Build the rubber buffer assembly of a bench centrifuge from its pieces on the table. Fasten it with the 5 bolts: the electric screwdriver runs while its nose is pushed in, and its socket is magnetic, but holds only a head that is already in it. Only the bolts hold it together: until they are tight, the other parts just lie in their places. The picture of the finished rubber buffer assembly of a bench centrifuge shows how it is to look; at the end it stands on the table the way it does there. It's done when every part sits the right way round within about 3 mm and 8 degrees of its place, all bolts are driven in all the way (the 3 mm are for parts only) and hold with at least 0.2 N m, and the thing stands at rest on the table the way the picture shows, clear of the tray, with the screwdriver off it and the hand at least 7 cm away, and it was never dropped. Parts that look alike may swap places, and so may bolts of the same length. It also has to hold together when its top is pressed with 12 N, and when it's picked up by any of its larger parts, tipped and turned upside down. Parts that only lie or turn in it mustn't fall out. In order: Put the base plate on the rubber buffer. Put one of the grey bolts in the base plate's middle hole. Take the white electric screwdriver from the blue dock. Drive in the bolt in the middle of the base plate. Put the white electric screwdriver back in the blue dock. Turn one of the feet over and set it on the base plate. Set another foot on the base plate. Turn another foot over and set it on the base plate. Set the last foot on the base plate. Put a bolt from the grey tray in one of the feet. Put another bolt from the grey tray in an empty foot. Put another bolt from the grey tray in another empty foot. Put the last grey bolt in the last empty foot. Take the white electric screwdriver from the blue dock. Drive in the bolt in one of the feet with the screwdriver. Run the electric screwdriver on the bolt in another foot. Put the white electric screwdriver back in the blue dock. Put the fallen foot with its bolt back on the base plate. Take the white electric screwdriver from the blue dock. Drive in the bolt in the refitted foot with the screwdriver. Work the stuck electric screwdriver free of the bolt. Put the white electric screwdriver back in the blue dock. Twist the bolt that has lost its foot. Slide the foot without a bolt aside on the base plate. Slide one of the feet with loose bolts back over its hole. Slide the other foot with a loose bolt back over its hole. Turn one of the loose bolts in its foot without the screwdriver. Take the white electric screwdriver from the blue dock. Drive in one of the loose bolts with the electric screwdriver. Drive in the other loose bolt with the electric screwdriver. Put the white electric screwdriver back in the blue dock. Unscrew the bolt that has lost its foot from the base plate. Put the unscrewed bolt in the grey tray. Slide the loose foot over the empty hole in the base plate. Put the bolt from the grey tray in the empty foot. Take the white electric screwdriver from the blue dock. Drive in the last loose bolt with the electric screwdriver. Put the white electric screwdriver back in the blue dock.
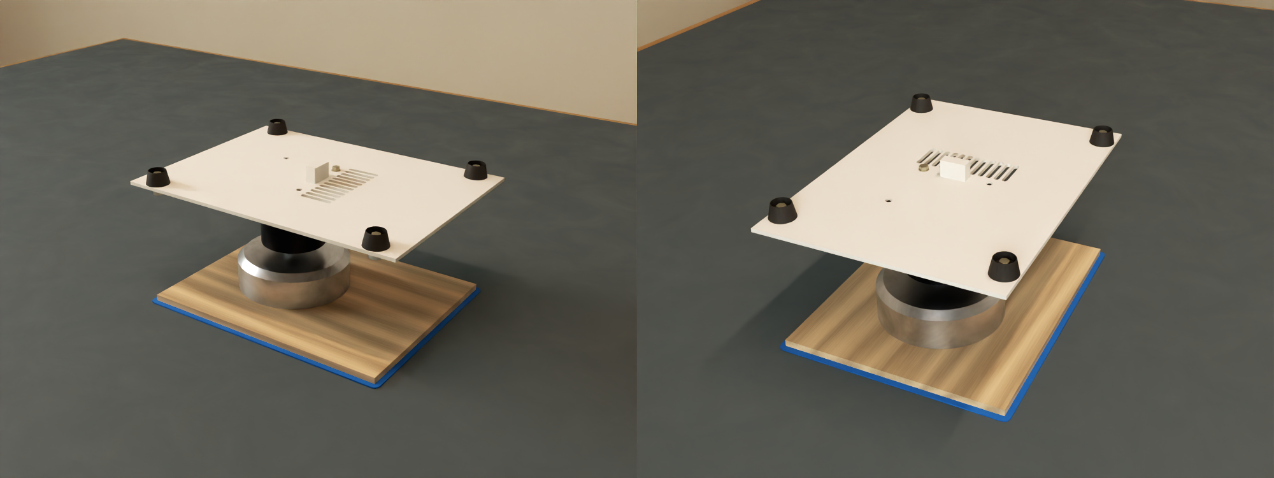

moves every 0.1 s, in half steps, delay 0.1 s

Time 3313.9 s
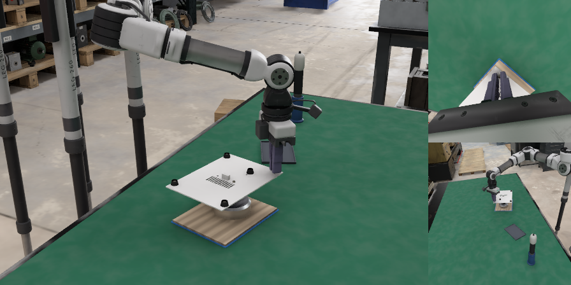C524 R531643530500600500545500411006e444562539

R500500500500382500500
R500500500500384500500
R501500498500384500500
R501500498499384502500
R501500498499382502500
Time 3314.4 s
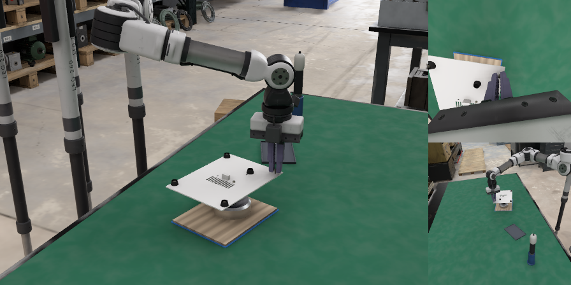C524 R532643530500600500600500490006e444564539

R503500500498382499500
R503502500498384499500
R501502498500384500500e496512499
R501502498500394500500
R500502497500432500500
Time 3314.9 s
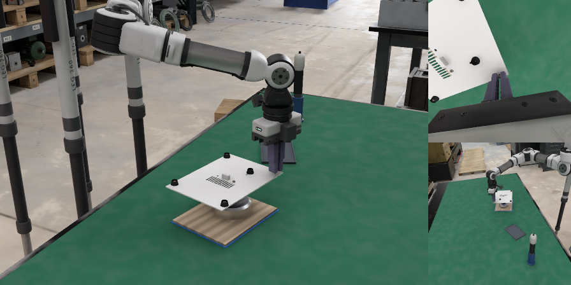C524 R532643530500600500562500579006e443566539

hold
hold
hold
R500502500500500500500
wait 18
R500500500
hold
R500498503
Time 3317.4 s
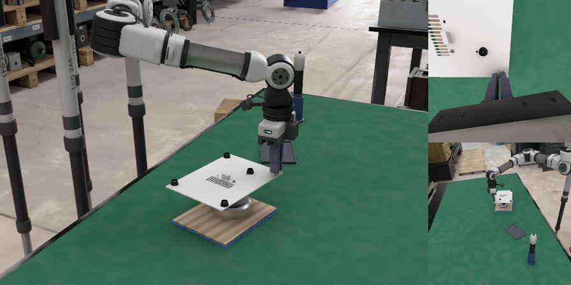C524 R532643530501600500544500590006e443566539

hold
hold
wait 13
R498502499
R498504499
hold
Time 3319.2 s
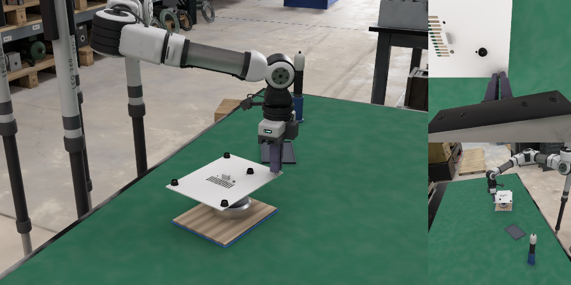C524 R531643530501600500544500590006e443566539

hold
hold
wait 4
R500502500500500500514
R500502500500500500506
hold
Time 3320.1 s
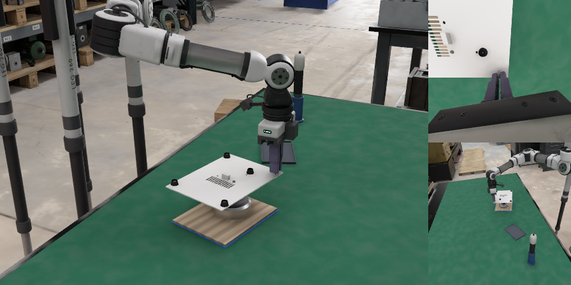C524 R531643530501600500544500590006e443566539

hold
R501500498500502500500
R500500500500532500500
R500500500500576500500
R499500502500606500500
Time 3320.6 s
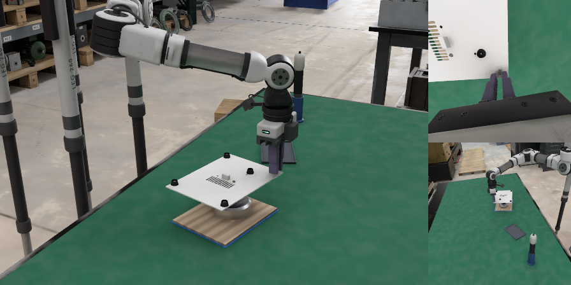C524 R531644530501600499564500577012e443566539

R500500500500616500500
R500500500501616498500
R500500500501616498500
R499500502501616498500
R500500500502616501500
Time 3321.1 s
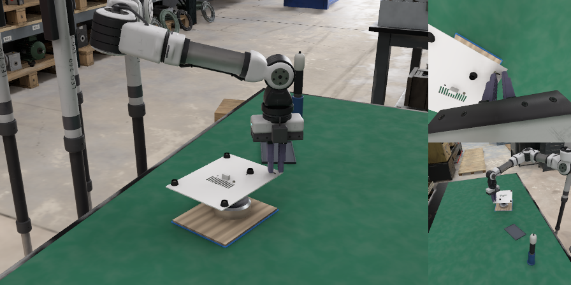C524 R532643530501600500599499488012e443564539

R500500500502618501500
R500500500500618500500
R500500500501616498500
R500500500501616498500e497502500
R500500500500616500500
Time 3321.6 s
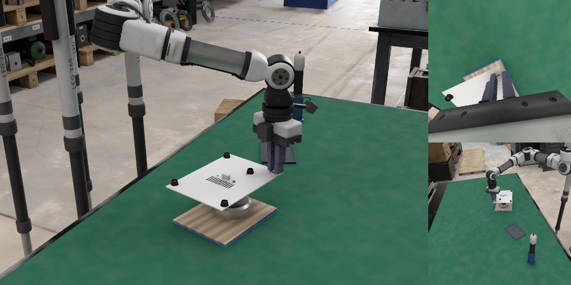C524 R531644530501600501543500410012e444563539

R500500500500616500500
R500500500500616500500
R499500502501618498500
R500500500500618500500e500498500
R500500500500618500500
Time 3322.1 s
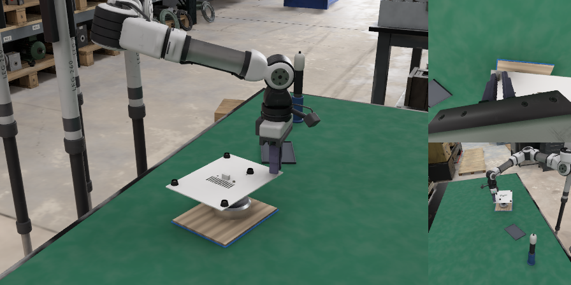C524 R531643530501600500447501416012e444562539

R501500498500616500500
R500500500501616498500
R500498500501616498500
R500500500501616498500
R500500500502616501500
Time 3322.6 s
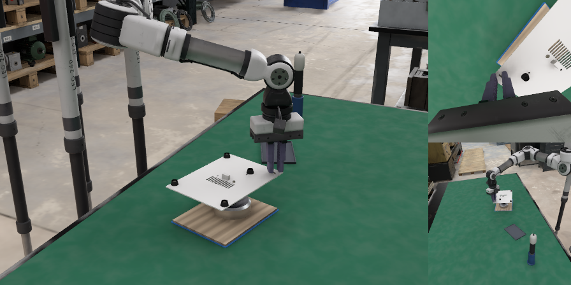C524 R531643530502600500400502500012e444560539

R500500500502618501500
R500500500500618500500e503494500
R500500500500616500500
R500500500501584498500
R500502500500540500488
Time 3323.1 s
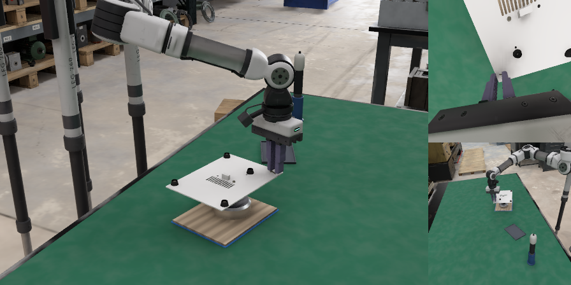C524 R531643530501600500441501581012e445559539

R500500500500510500500
hold
hold
hold
hold
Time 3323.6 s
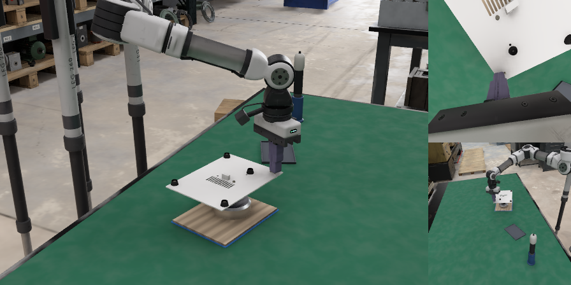C524 R531643530501600500445501583000e445558539

R500500500500498500500
R500500500500468500500
R500498500500424500500
R500498500500394500500
R501500498500386500500
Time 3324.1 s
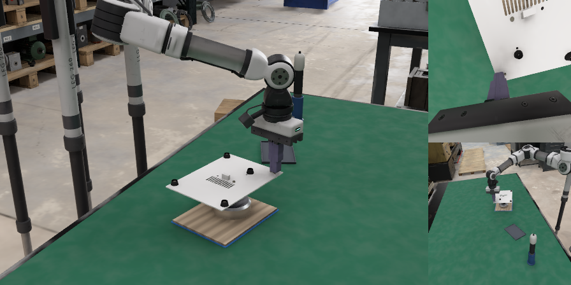C524 R531643530501600500415501553000e445559539

R502502501497384500500
R502500501497382500500
R502500501500382500500
R500500500500384500500
R498500499500384500500
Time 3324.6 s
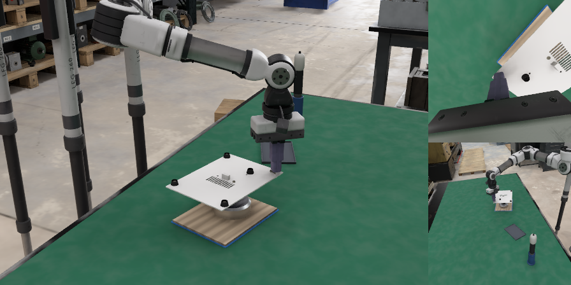C524 R531643530501600500410501457000e444561539

R498500499497384500500
R500500497499384502500
R500500500500382500500e498514499
R502500501500382500500
R499502502500384500500
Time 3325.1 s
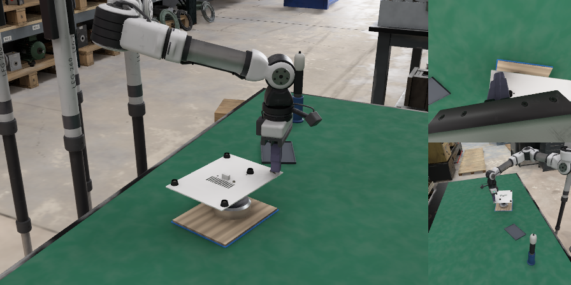C524 R531643530501600500488501401000e444563539

R500500500500384500500
R500500500500384500500
R500500500498382499500
R499500502498382499500
R500500500499384502500
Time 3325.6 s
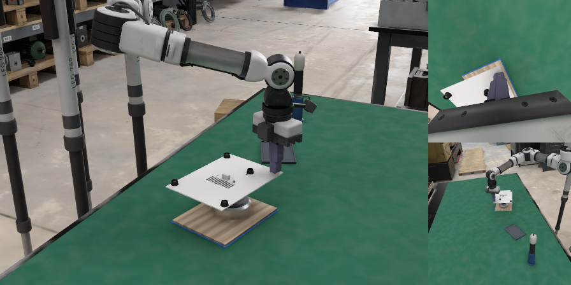C524 R532643530501600500578499437000e443564539

R500500500499384502500
R501502498499384502500
R500500500500384500500
R502500501500382500500
R500500503500382500500
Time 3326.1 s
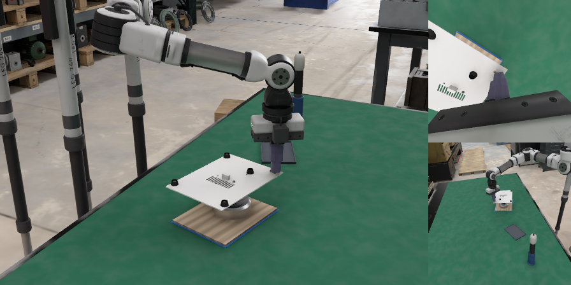C524 R532643530500600500595500532000e443565539

R500500503500384500500
R499500502499386502500e497508500
R500500500499416502500
R500500500500458500500
hold
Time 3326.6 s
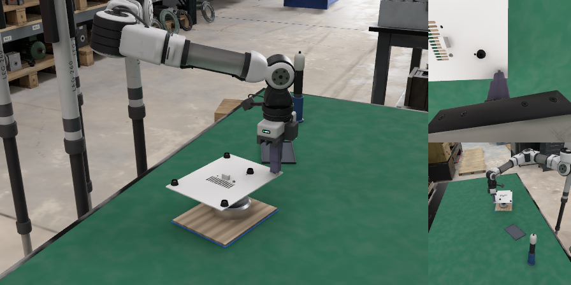C524 R532643530500600500545500589000e443566539

hold
hold
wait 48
R501498498500500500514
R500492500500500500508
R500488500500500500519
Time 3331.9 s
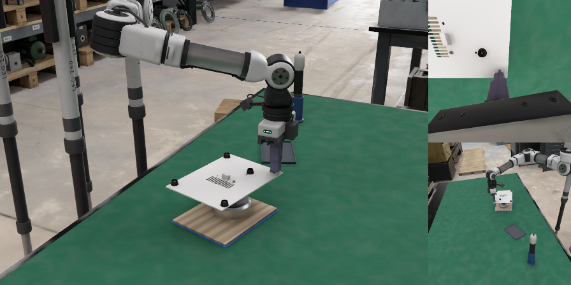C524 R532643530501600500545500589002e443566539

R499486502
R500486500500500500520
R501486498
R501490498
hold
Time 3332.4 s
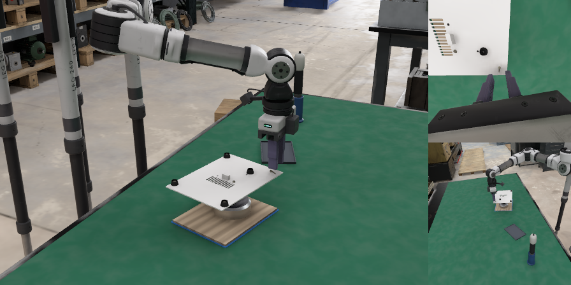C524 R532640530501600500545500589026e443564539

hold
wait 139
R496502502500506500500
R491508506500514500493
R487516510499524502500
R485522514499532502500
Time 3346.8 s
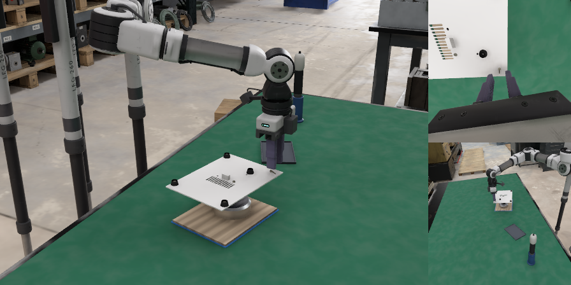C524 R530641531500600499552500585026e442564539

R486522515500532500504
R489520512500524500495
R494516505500514500500
R496512502
R500506500500502500504
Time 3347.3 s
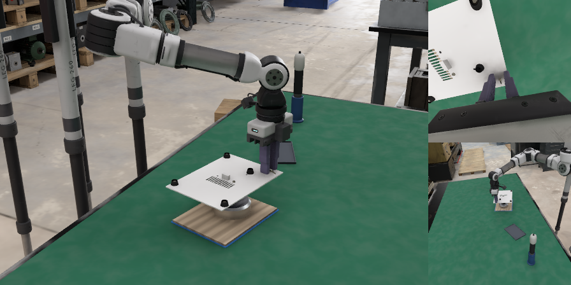C524 R528645534500600499567501574019e440566539

R500504500
hold
hold
hold
hold
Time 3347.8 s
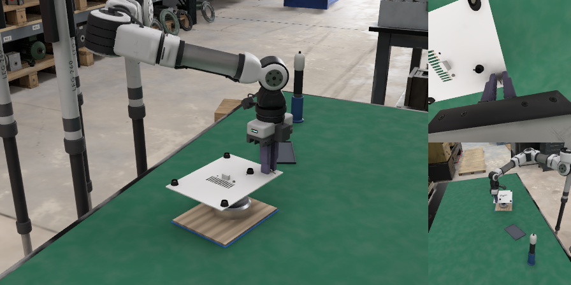C524 R528645534500600499567501574014e440566539

hold
hold
R500504500500500500500
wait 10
R500504500500500500495
hold
R500504500500500500495
hold
R498504499500500500497
